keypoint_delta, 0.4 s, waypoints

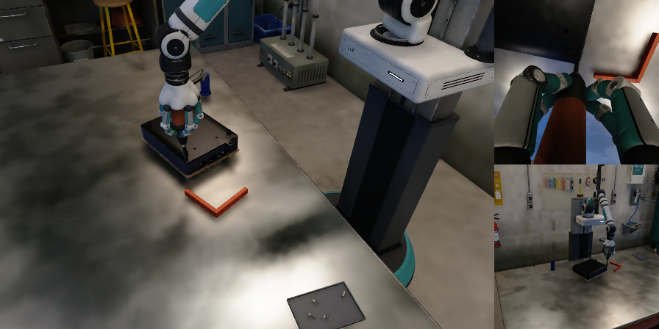R -166 589 837, 0 100 2, 1 2 -100, 31, tips 0 -23 146, 15 7 141, 4 19 144, -22 15 145, -25 -14 147. Base. Camera 773, 2 65 76, 100 -2 0

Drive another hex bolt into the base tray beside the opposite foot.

R501495500503501485502500515t497523486i485484495m490482488r528477478l533522476 B500500500
